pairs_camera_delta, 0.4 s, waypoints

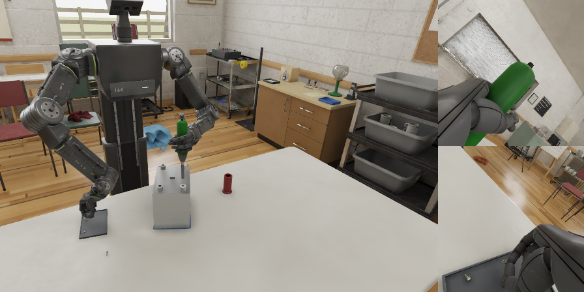R -506 277 1098, -8 98 18, -85 -16 51, 0, tips 15 34 90, 16 45 91, 5 38 53, -8 36 48, -18 35 43. L -159 -19 952, -67 19 -71, -74 -10 67, 0, tips 14 -45 102, 17 -65 105, 4 -38 104, -10 -50 102, -23 -50 91. Base. Camera 791, 5 -90 -44

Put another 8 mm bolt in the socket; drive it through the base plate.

R: position x=+3 y=-7 z=-2 rotation rx=-7.2 ry=+18.7 rz=-6.4 thumb thumb_x=+0 thumb_y=+4 thumb_z=-2 index index_x=+1 index_y=-4 index_z=-2 middle middle_x=+0 middle_y=+0 middle_z=+0 ring ring_x=+0 ring_y=+0 ring_z=+0 little little_x=+0 little_y=+0 little_z=+0 | L: position x=+0 y=+0 z=+0 rotation rx=+0.2 ry=+0.1 rz=-0.2 thumb thumb_x=-1 thumb_y=-26 thumb_z=-15 index index_x=+0 index_y=+8 index_z=+0 middle middle_x=+1 middle_y=+13 middle_z=-7 ring ring_x=+0 ring_y=+0 ring_z=+0 little little_x=+1 little_y=+1 little_z=+0 | base forward=+0 left=+0 turn_left=+0.0
